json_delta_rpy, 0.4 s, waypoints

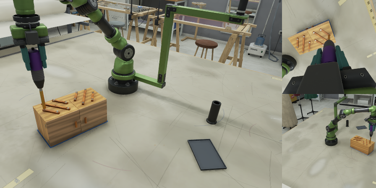R 497 0 1060, 1 2 -100, 90 -44 0, 37. Camera 879 607 1348, -75 -42 -51, -52 85 6

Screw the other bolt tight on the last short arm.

{"arm": {"position": {"x": 0.7, "y": -1.3, "z": -0.3}, "rotation": {"roll": 0.1, "pitch": 0.1, "yaw": 0.7}, "grip": 0.29}}
